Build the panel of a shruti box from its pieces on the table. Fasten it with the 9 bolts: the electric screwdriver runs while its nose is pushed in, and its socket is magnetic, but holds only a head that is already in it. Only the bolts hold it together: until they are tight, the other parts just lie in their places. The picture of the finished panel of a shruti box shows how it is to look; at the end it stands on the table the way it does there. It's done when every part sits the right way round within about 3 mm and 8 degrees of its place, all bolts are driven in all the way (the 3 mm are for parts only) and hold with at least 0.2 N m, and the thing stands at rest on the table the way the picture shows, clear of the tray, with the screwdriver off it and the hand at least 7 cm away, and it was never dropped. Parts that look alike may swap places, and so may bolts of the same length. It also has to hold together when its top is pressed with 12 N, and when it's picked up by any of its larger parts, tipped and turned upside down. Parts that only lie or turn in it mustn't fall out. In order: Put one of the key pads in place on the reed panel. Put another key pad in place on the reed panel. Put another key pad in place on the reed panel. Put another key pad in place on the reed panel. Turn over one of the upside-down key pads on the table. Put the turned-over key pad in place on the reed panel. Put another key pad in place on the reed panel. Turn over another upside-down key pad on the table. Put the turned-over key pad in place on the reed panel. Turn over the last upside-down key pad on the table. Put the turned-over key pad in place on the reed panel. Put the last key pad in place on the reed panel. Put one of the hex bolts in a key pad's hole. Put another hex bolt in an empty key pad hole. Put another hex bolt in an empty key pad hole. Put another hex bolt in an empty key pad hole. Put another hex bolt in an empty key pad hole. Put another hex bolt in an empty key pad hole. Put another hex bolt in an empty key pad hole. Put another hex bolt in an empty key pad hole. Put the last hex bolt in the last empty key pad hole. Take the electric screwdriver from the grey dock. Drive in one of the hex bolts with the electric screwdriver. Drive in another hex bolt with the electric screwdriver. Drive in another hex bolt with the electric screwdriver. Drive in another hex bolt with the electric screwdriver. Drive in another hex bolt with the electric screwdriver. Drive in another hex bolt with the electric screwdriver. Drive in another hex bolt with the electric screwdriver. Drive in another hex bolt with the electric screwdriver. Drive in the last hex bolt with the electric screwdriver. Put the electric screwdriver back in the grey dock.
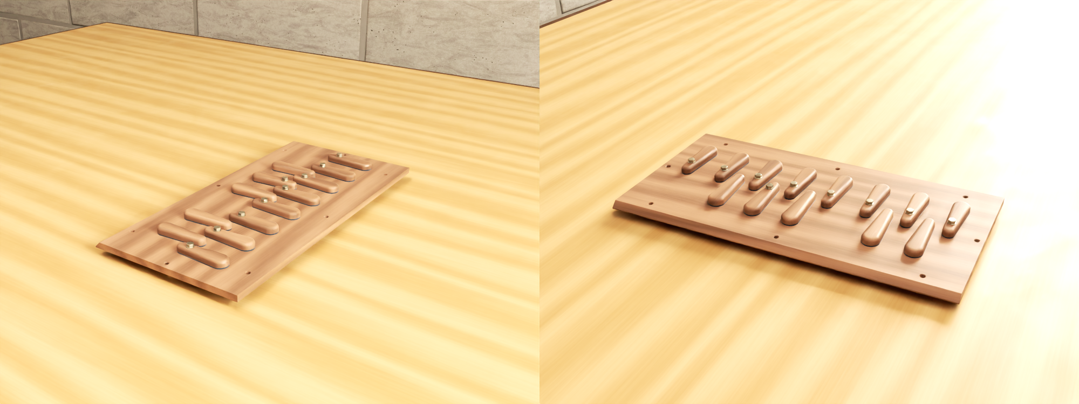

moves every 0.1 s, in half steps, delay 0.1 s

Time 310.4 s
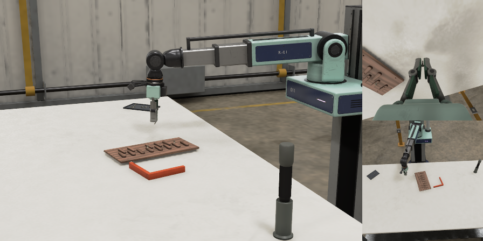C515 R475632760502600498511501599006e498575763

R521498370498480469500
R521498370499480467500
R523496371501480468500
R522496372501480468500
R523496375503480468500
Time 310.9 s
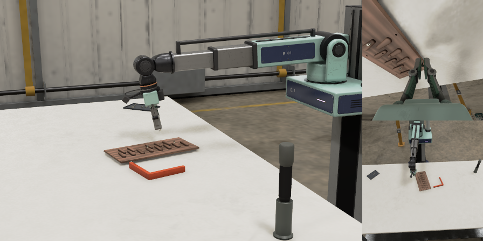C515 R479631732526597500496501600006e489576738

R521504385502482470500
R516518411501486477500
R512528442500490485500
R506530470
R503522488
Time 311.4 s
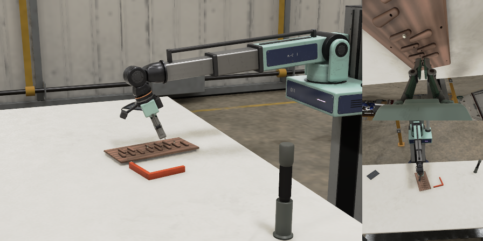C515 R482635714540591505486501599006e483582720

R500512496500500500500
hold
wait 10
R500502500
R500506500
R500508500
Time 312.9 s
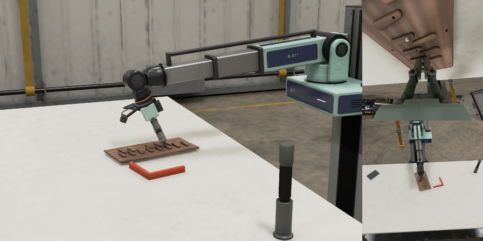C515 R482637713540591505486501599006e483584719

R500508500
R500506500
R500504500
R498504499
R498504499
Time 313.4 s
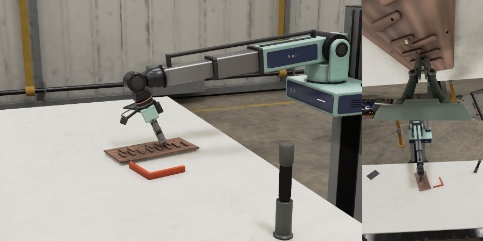C515 R482638713540591505486501599006e483585719

R500504500
hold
hold
hold
hold
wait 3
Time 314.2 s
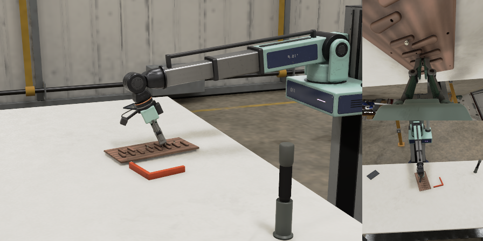C515 R482639713540591505486501599006e483585719

hold
R500500500500500500506
hold
R500500500500500500514
R500500500500500500506
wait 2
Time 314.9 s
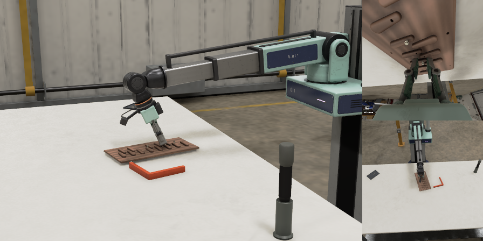C515 R482639713540591505486501599018e483585719

hold
hold
hold
hold
hold
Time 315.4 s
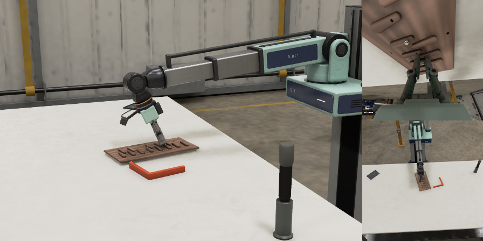C515 R482639713540591505486501599012e483585719

hold
hold
hold
hold
hold
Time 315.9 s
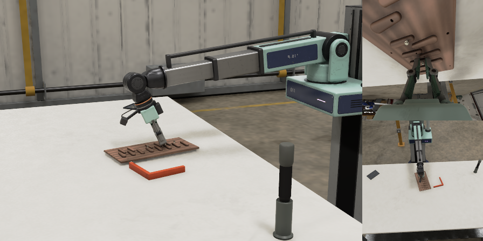C515 R482639713540591505486501599012e483585719

hold
hold
hold
hold
hold
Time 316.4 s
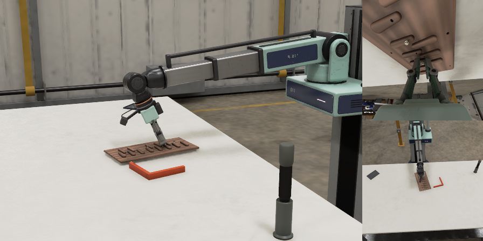C515 R482639713540591505486501599012e483585719

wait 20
R500494500
R499480502
R497468512502510501500
R493462536504530500500
R488466564509554499500
R483478591512576498500
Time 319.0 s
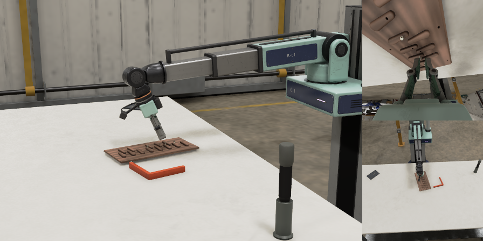C515 R481633718541591501500498600012e482580725

R479490606514588497500
R478498612517594496500
R477502614518594493500
R478502612517594490500
R478502612516594487500
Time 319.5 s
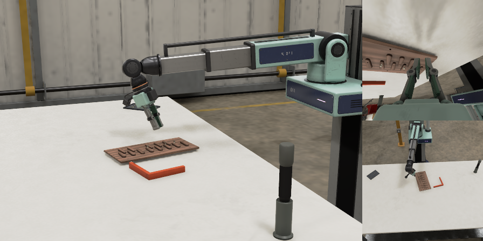C515 R476632742539591484563486576012e478580754

R476502612515594485500
R476502612514592482500
R476502612515592480500
R476502612514592478500
R477500614513592475500
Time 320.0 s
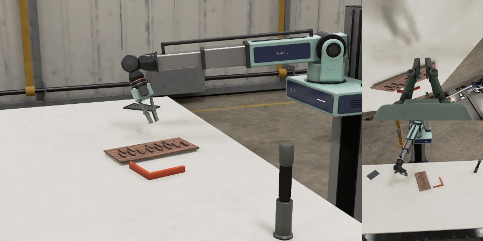C515 R470632767534589468594470515012e475581784

R476502616512590472500
R476500616512590468500
R475500615510592465500
R474500617509592465500
R475502620508592462500
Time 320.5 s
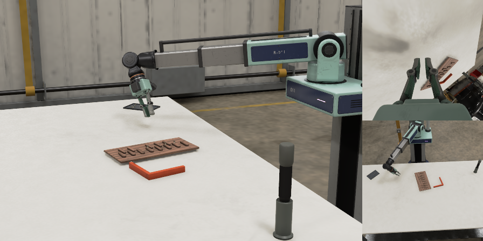C515 R464633793527584453572451452012e473584814

R474502622507592459500
R475504624505590459500
R475502624502590455500
R475502624500588454500
R472502625499588452500
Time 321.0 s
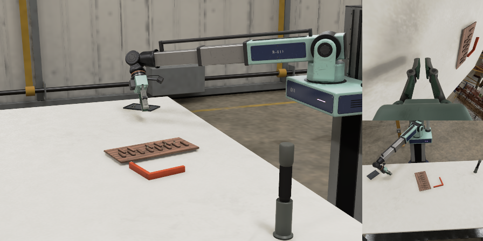C515 R459634821516579441508439421012e473587845

R472502625497586451500
R472502625495584450500
R472502625493582449500
R473502623492580449500
R474502622492576447500
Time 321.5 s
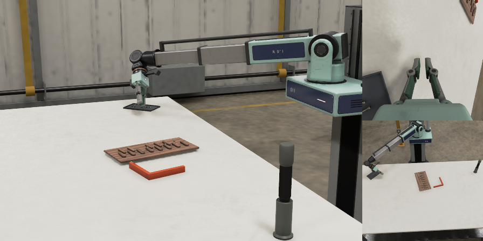C515 R454634848504573431439447441012e473591875

R476502616490572448500
R477500610489566450500
R478500602488562451500
R479500595487556453500
R481502590485552454500
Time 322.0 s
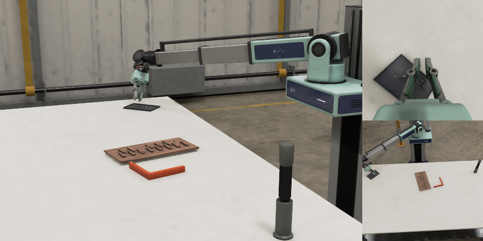C515 R449635872495567426404475484012e473594899

R483502586481548459500
R483504584476544464500
R486512574475538472500
R487530555480528481500
R490540533487518490500
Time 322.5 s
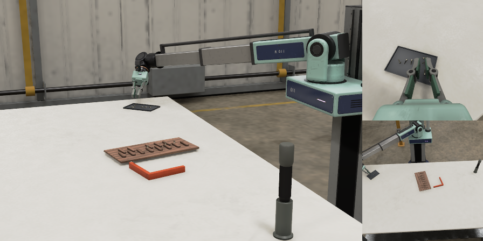C515 R446637889486556419401501517012e473601918

R496538515
R500526504
R500512500
hold
hold
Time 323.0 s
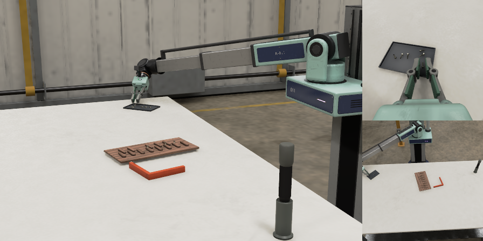C515 R446642891484555418402503521012e474607920

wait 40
R500502500
R500506500500498500500
R500512500
R500514500500496500500
R500514500
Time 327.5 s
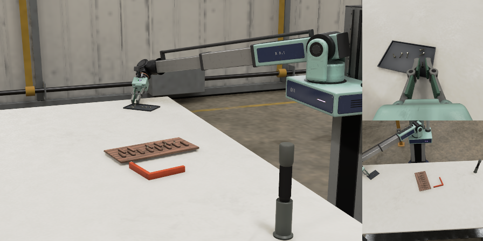C515 R446644891485555418402503520012e473609921

R500514500
R500512500
hold
R500500500
hold
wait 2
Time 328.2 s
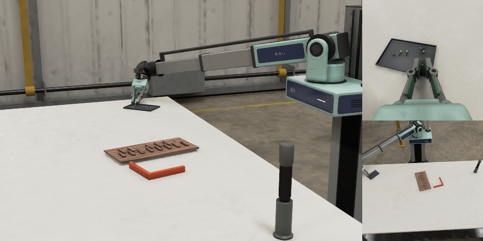C515 R446645891486555417402503519012e473610921

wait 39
R500500500500500500497
hold
R500500500500500500497
hold
R500500500500500500492
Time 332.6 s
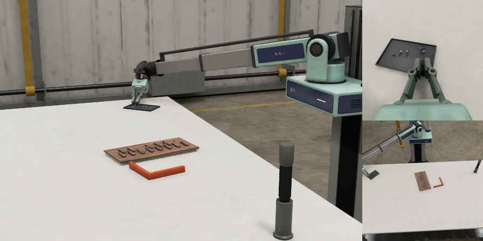C515 R446645891486555417402503519008e473610921

hold
hold
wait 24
R500496500
R501482498
R501466492
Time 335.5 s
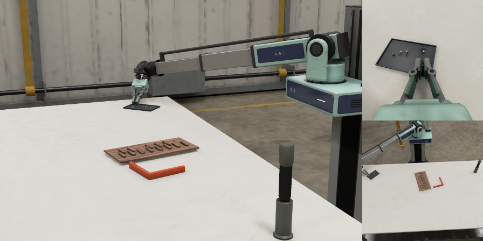C515 R446644891486555417402503519006e473609921

R505448474505496498500
R510442450512492498500
R516456418519488497500
R521478394523486497500
R523494379526484496500
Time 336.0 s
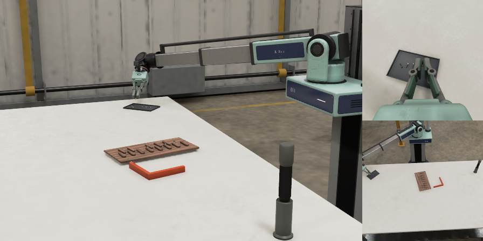C515 R448635878491562422401503513006e473597906

R524498378528482497500
R525498376527482498500
R523500375529482499500
R525500376528482501500
R525500376528484501500
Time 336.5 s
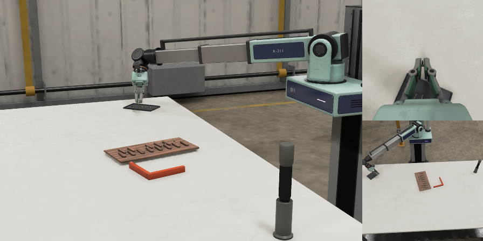C515 R453634851502577437400503500006e474589874

R525500376528484501500
R524500378528484501500
R524498378527482503500
R523498379527482503500
R524498378527482503500
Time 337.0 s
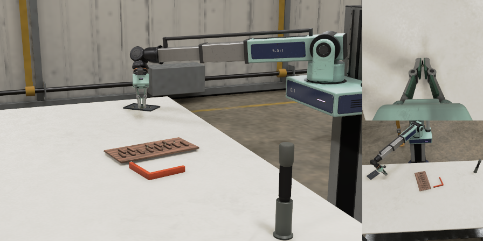C515 R458634824508589455401502488006e478582841

R524498378526482505500
R525498376527482507500
R525498376527484507500
R525498376527484507500
R522498377525484507500
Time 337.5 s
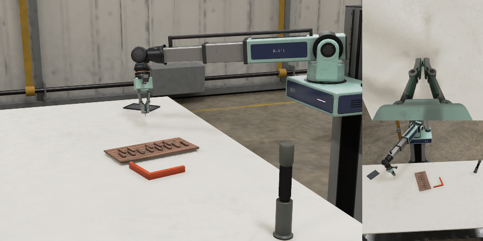C515 R463633797508597475403502476006e484578807

R522498377525482508500
R522498377525482508500
R523498375526482511500
R522498377526482511500
R522498377526482511500
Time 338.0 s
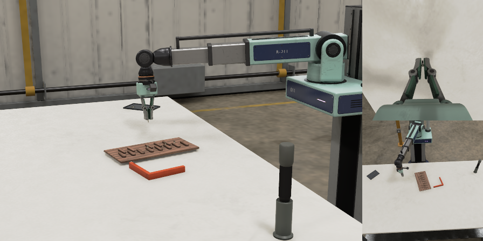C515 R468632770503600496407502463006e492576773

R522498377523484512500
R522498377523484512500
R522498377522482514500
R522496377524482515500
R522496377524482515500
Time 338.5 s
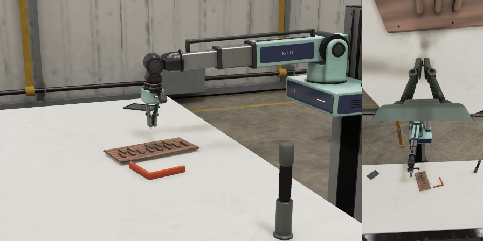C515 R473632743493599514413501451006e501576742

R523496375522482514500
R522498377522482514500
R523498379522484516500
R521502389520484515500
R517516414514488513500
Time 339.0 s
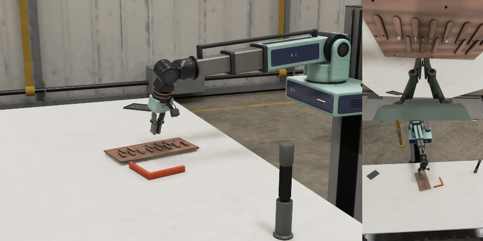C515 R478631716479593529419501441006e512578712

R512528442509492508500
R506530470
R503522488
R501514498
R500506500
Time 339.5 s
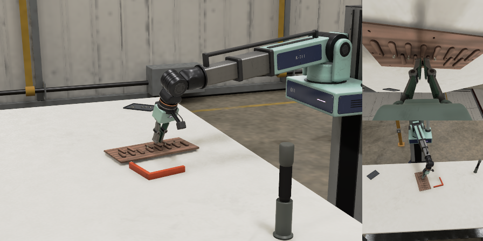C515 R479636709475591532422500438006e515583704

hold
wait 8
R500502500
R503504499
R505508498
R506510496
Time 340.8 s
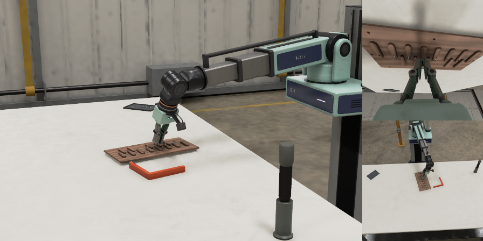C515 R480637709475591532422500438006e515583704

R503508497
R501506498
R500504500
R500504500
R500504500
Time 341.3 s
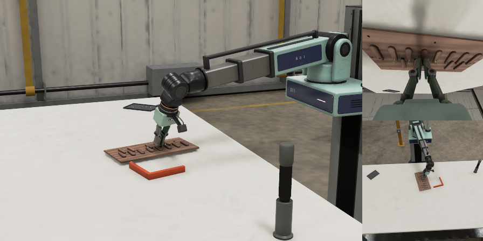C515 R480638708475591532422500438006e516585703

R500504500
hold
hold
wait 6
R500500500500500500506
hold
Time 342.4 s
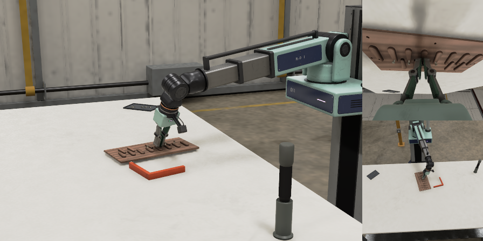C515 R480639708475591532422500438006e516585703

R500500500500500500514
R500500500500500500506
hold
hold
hold
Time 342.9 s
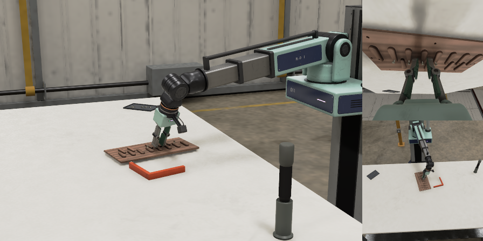C515 R480639708475591532422500438013e516585703

hold
hold
hold
hold
hold
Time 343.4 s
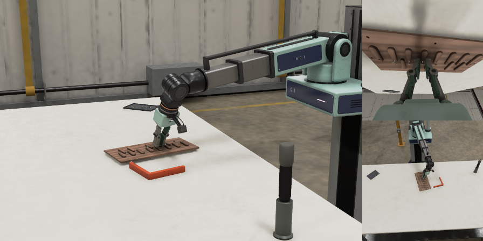C515 R480639708475591532422500438012e516585703

hold
hold
hold
hold
hold
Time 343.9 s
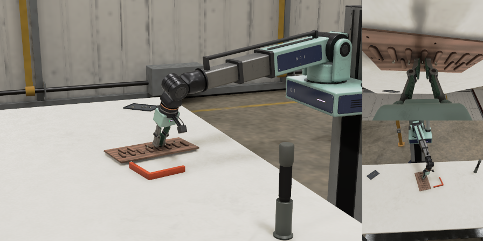C515 R480639708475591532422500438012e516585703

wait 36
R500488500
R500472504
R497462527495508496500
R491462557491520492500
R484474589483532488500
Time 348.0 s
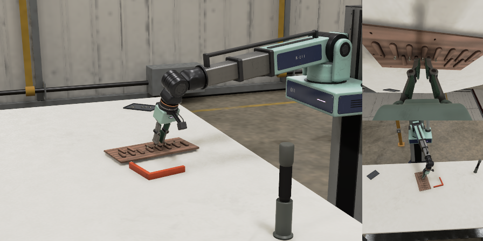C515 R480634711477592531420500440012e514580708

R480488609478540486500
R479498621473544486500
R478504628471544486500
R478504628471544487500
R478502628470546489500
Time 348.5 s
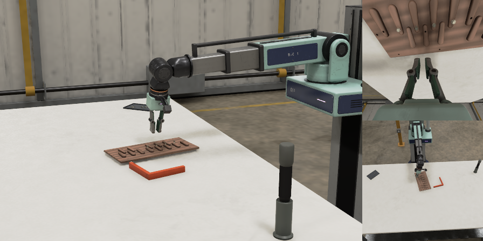C515 R476632735494598518406501466012e502576736

R479502626471546492500
R478502628469546496500
R478502628470544498500
R478502628470544500500
R478500628470544500500
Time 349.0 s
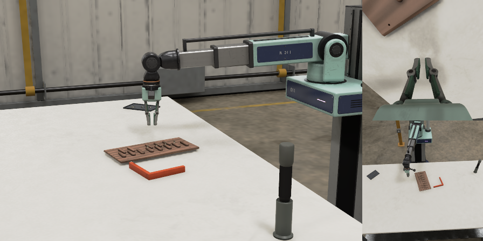C515 R471633763501600496400501500012e495576771

R477500629469546502500
R477500629470546504500
R477500629470546509500
R475500629471544512500
R475500629473544512500
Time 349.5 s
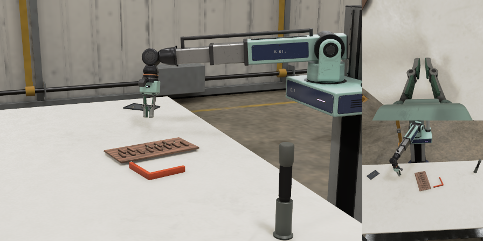C515 R467633791493596473406502534012e496579805

R474500628472544514500
R474502628474546515500
R475500631475546518500
R475500631477546518500
R475500631478546521500
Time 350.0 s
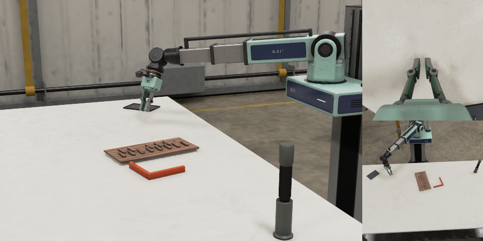C515 R461634819471587460422503563012e502584835

R473500630479544524500
R475500631481544524500
R475500631483546525500
R475502631485546526500
R472500632486546529500
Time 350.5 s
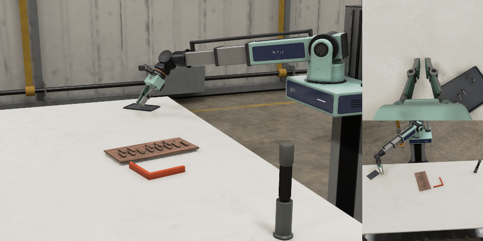C515 R456634847443573462447503585012e509591857

R473502630487544529500
R476506627490544528500
R481520601492536523500
R488536569496524515500
R493540536499514508500
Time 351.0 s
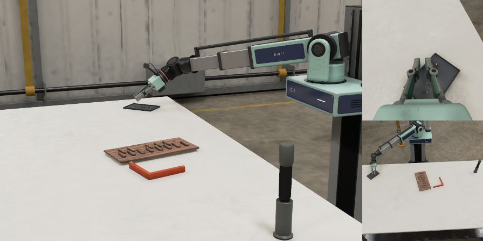C515 R451637872421557477475503597012e514601871

R496532515500506504500
R498520504
hold
hold
hold
